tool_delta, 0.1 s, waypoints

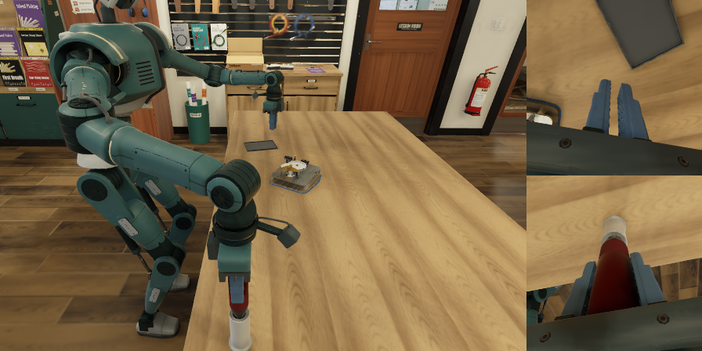R -39 434 363, 0 100 1, 1 1 -100, 36. L 49 481 1277, 0 100 0, 49 0 87, 10. Base. Camera 605, 1 50 87, 100 -1 0

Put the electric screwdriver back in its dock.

R500499507500500499465 L501500500500500500501 B500499500
